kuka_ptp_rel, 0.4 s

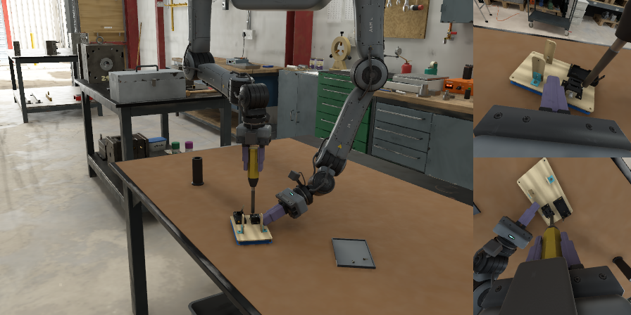R joints -9 10 -51 99 6 -86 40, 232 0 187, -1 0 -100, 12 -99 0, 32. L joints 0 12 -75 38 29 32 -148, 262 50 35, 63 -66 -42, -72 -69 0, 0. Torso joints 706. Base. Camera 1417 395 594, -89 -34 -29, -36 93 1

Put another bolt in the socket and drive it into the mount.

R: PTP_REL {A1 0.02, A2 -0.29, A3 0.22, A4 -1.26, A5 -0.08, A6 1.03, A7 -0.17}
R: GRIP(0.0)
L: PTP_REL {A1 0.22, A2 -2.03, A3 1.02, A4 -3.98, A5 -0.33, A6 2.22, A7 0.01}
